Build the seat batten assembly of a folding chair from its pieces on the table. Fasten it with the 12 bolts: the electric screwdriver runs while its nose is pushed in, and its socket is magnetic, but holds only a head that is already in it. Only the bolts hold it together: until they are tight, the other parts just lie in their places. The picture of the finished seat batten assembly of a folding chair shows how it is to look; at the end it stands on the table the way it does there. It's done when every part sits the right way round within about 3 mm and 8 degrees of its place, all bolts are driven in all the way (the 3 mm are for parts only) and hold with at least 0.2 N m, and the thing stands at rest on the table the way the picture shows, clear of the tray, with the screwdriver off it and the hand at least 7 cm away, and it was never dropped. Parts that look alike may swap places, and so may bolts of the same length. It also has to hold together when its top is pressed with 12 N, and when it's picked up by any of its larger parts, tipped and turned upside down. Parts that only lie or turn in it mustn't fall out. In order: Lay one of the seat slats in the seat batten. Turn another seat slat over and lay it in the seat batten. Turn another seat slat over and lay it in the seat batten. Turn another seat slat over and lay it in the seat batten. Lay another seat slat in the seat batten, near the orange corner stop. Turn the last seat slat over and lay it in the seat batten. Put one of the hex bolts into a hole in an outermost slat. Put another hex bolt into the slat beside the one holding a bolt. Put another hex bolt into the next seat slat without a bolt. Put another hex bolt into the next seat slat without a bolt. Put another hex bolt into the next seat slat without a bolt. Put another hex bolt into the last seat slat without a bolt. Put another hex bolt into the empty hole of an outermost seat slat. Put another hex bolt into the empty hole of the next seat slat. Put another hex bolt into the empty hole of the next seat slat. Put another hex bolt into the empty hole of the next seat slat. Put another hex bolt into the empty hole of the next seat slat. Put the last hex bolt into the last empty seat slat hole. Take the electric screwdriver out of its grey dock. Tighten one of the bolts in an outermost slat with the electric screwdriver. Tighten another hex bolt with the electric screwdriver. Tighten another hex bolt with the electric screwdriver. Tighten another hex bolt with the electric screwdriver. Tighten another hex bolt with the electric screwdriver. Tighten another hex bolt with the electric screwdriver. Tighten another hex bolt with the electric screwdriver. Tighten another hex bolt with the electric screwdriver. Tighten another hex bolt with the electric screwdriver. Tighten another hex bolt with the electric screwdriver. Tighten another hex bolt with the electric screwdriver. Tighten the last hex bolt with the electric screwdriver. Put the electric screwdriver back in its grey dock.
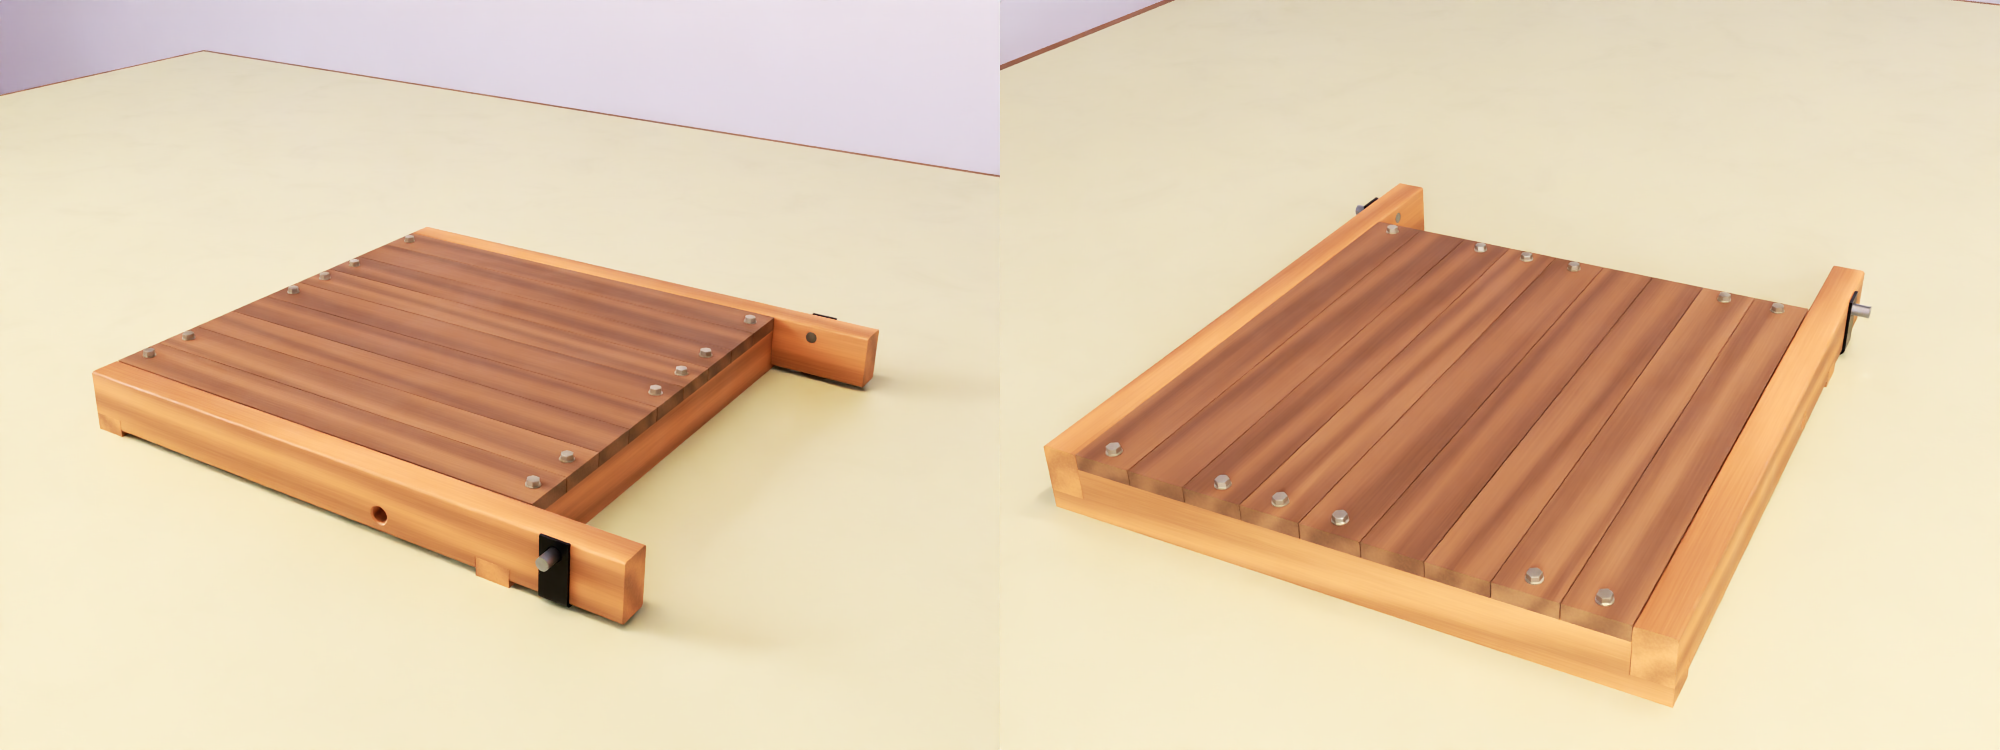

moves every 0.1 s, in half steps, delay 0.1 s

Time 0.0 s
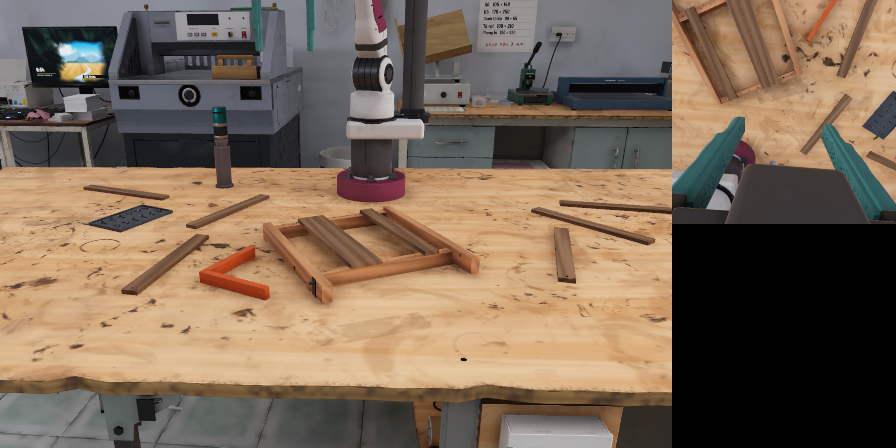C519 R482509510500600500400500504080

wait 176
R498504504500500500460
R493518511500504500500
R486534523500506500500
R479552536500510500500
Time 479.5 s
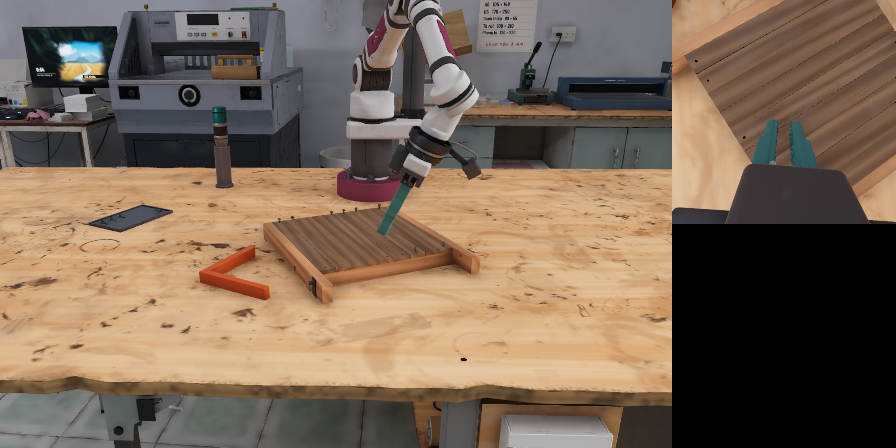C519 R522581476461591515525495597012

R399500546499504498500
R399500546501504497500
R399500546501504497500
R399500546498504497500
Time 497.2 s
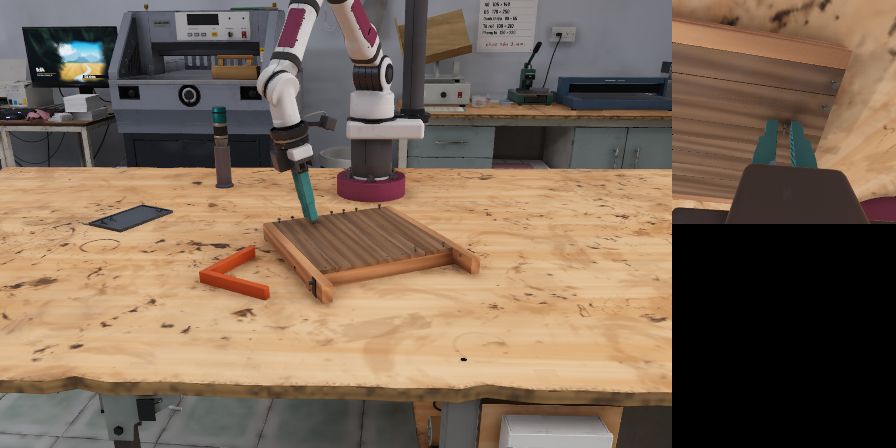C519 R492585503523597512455499590012

R501498502516500469500
R501498502515500467500
R501498502515500467500
R501498502515500467500
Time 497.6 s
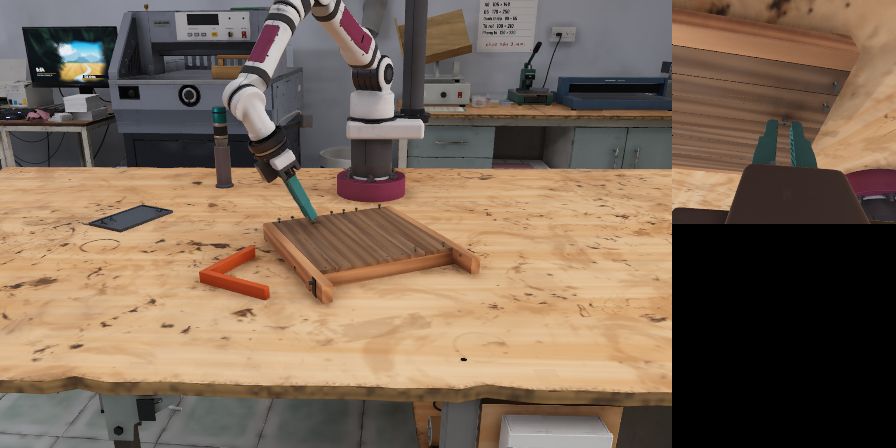C519 R492585503544587523455499589012

R503498501515500467500
R502498499515500467500
R503500501516500469500
R501500502514500473500
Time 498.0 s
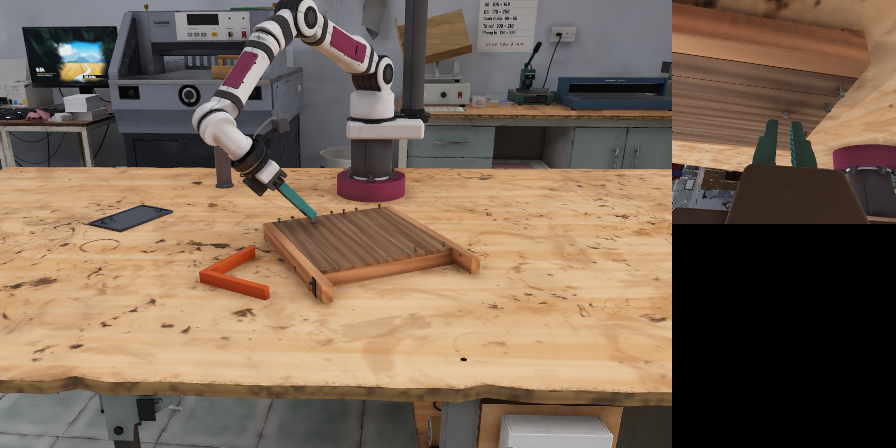C519 R492584503563571532455500589012

R501500502509500480500
R501500502506500487500
hold
hold
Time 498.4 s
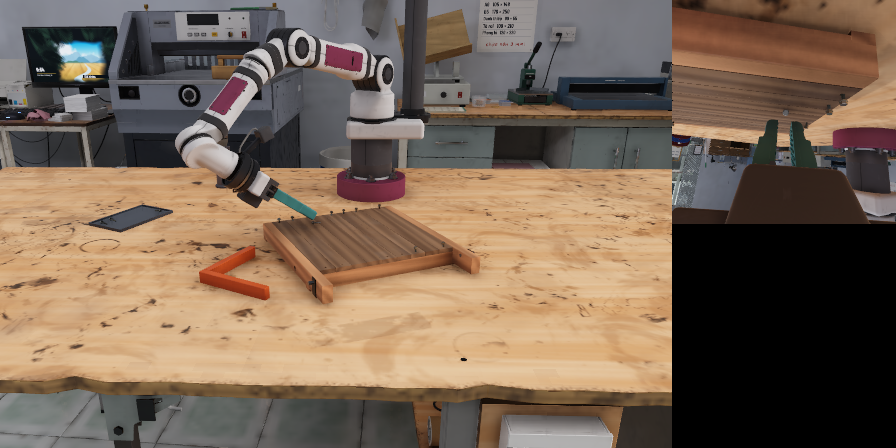C519 R493584503573558537455500589012

hold
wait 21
R503504501500496500500
R507512503500494500500
R509514507500494500500
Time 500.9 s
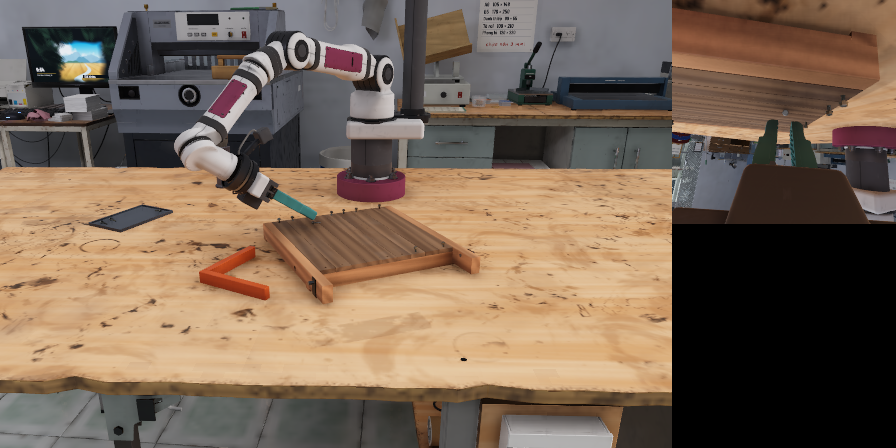C519 R493585503573557538454500589012

R508514505500494500500
R504510502
R501506502
R500504500
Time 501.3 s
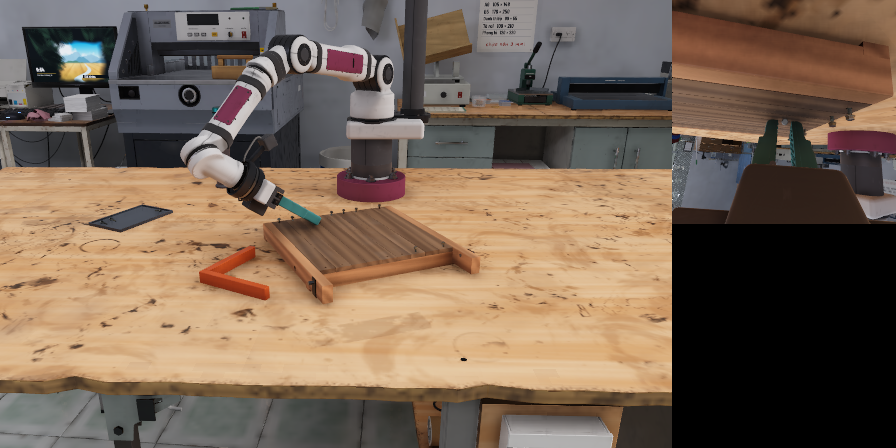C519 R494587504571557541450500587012

R500502500500500500497
R500500500500500500497
R500500500500500500497
R500500500500500500497
